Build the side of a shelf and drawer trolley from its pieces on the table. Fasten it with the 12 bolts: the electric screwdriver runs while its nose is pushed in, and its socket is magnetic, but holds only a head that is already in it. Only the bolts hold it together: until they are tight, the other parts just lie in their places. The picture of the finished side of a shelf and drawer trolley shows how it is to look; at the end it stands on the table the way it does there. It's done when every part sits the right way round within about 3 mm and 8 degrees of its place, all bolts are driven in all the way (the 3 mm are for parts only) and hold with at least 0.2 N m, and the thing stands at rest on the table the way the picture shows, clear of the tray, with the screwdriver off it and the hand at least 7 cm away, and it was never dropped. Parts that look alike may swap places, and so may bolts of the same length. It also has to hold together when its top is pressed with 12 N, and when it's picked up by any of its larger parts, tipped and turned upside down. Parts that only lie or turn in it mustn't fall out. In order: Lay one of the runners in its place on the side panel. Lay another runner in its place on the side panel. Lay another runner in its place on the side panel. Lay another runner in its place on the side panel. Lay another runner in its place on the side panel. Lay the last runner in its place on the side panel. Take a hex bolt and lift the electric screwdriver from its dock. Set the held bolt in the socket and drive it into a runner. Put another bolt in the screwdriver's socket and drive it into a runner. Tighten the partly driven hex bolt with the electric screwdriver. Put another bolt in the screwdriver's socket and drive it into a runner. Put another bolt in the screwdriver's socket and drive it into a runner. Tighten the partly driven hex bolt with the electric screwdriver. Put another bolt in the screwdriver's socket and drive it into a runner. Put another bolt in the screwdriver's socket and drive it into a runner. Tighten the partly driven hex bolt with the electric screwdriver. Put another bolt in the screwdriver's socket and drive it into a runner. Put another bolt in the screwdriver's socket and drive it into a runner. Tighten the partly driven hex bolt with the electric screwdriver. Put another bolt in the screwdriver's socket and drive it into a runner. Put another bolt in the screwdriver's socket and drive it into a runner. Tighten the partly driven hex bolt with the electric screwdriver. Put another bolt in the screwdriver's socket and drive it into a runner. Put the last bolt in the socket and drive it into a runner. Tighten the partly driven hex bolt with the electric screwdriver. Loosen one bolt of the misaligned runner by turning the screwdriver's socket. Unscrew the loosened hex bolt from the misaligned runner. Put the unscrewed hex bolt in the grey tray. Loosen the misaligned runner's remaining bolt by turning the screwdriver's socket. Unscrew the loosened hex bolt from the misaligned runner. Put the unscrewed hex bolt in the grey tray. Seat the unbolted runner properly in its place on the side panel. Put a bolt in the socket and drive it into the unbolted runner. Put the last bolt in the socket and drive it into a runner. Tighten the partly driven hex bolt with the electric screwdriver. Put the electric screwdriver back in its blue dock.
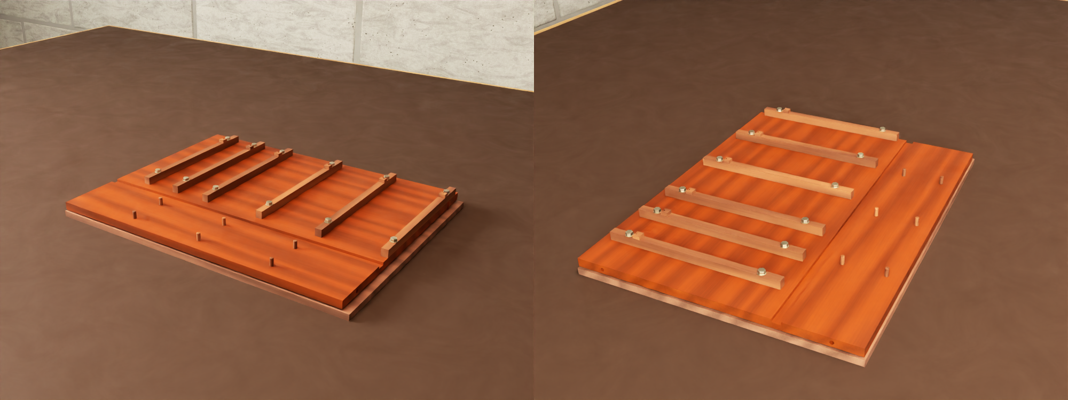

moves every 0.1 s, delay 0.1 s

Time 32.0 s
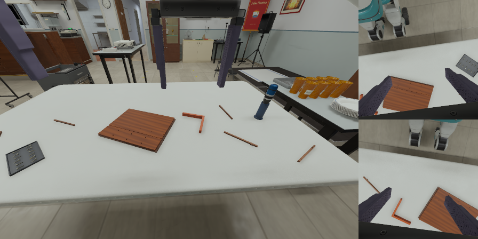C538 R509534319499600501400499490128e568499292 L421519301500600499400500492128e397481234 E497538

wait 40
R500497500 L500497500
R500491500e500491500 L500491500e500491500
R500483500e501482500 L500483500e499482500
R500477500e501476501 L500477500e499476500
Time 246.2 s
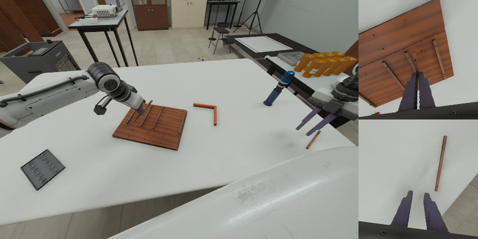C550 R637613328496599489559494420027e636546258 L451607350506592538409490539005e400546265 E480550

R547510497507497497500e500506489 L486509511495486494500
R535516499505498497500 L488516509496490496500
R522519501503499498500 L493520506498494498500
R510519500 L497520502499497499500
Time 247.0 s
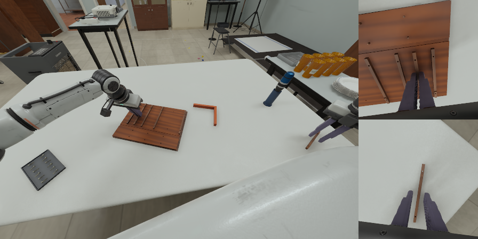C550 R657624328500600499562499422027e636549254 L445619355507594532402500520005e404552267 E480550

hold
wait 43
R500502500 L500501501
R500506499 L499502501501500500500
R500508499 L499503500
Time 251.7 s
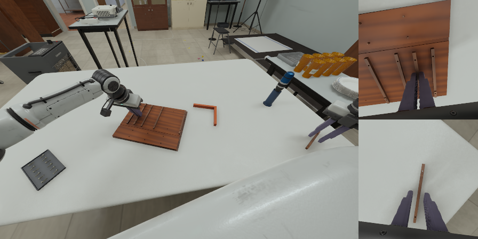C550 R657625328500600499562499422027e636549254 L445619355507594532402500520005e404552267 E480550

R501508499501500500474
R500505499 L500501500
R500502500500500500500 L500502500
R500500500
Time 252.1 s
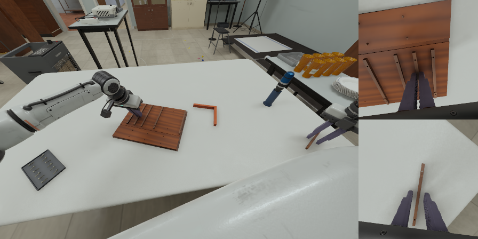C550 R657628327500600500562500422016e636549253 L445619355507594533402500520005e403553267 E480550

hold
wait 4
R500499500
R500497501
R500494501
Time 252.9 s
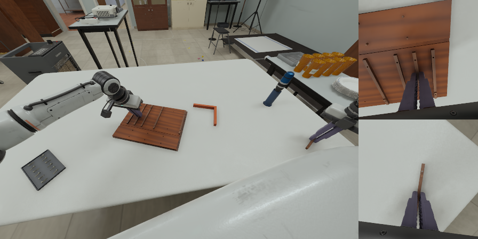C550 R657628327500600499562499422006e636549253 L445620355507594533402500520005e404553267 E480550

R500492500e500503499
R500494500
hold
hold
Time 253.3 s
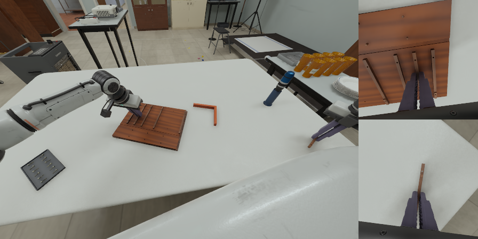C550 R657624327500600499562499422006e636549253 L445619355507594533402500520005e404553267 E480550

hold
R500500500
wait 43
R500495500 L499501500500500500515
R500487500
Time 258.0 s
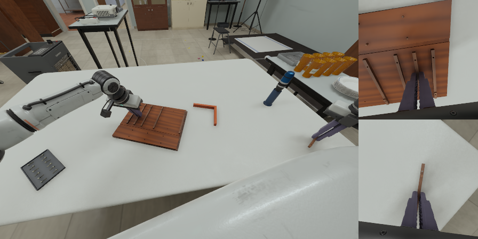C550 R657624328500600499562499422006e636549253 L445619355507594533402500520005e403553267 E480550

R494480500500499500500
R484474501500498500500
R471477503499497500500
R458489506499495500500e500502501
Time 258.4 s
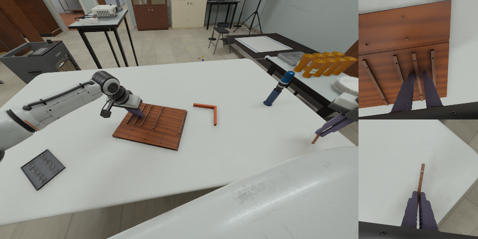C550 R652614328501600500564500423006e636548252 L444619355507594533402500520020e403553267 E480550

R451498508500494500500
R450501509500494501500
R449500509499493501500 L501495500e499494501
R448500509499493501500 L501488500
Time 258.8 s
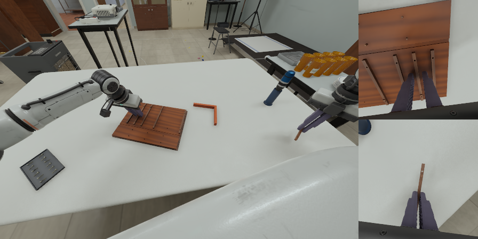C550 R630612331501600499571499429006e636547253 L444618355507594533402500520020e403553267 E480550

R449500509500494501500 L499480499500499500500
R449501509500494501500 L496475496499496499500
R449502510500494501500 L492481492498492497503
R450501510500494501500 L487492489497487496500
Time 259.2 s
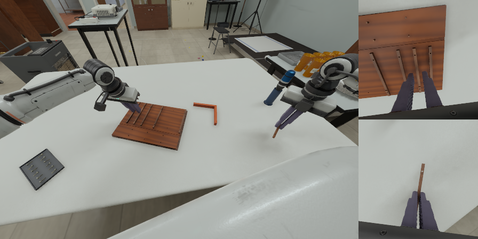C550 R607612334501600499577498437006e635544261 L443609354507594533401501516020e402548267 E480550

R449500509500494501500 L484500486497484495500
R450500508500494501500 L484502484497483495496
R451500508500494501500 L483502484496483495495
R451500508500493501500e485487536 L483502485496483495500
